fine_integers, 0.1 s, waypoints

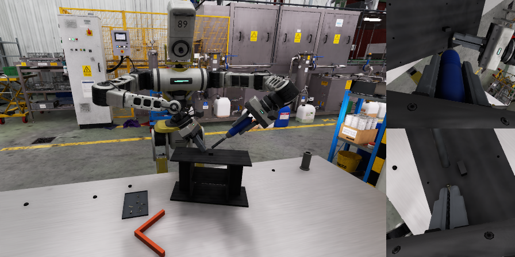R 454 31 205, 28 52 -81, 88 -47 0, 2. L 523 149 312, -33 -63 -70, -35 -61 71, 30. Base. Camera 1197 -186 570, -92 21 -34, 22 97 1
45380,3073,20507,-23275,-14008,-7660,180,52284,14857,31206,22851,-5985,-2262,2951,0,0,0

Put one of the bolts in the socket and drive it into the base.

45345,3069,20295,-23370,-13944,-7508,3,51969,14407,31221,22882,-6015,-2204,0,3,-2,-2
